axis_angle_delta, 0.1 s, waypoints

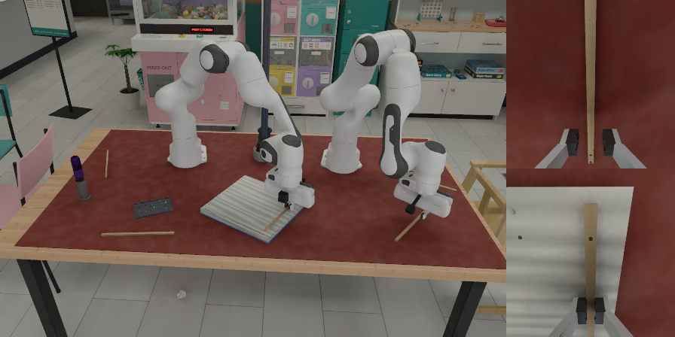R 437 113 36, 0 0 -100, 51 86 0, 8. L 452 596 36, 0 0 -100, -64 -77 0, 26. Camera 1731 66 973, -86 -6 -51, -7 100 0

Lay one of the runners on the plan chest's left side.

right position: 0.0 -0.1 -0.2; rotation: 0.95 -0.32 0.04 0.1; gripper: 0.0
left position: -0.1 0.0 0.1
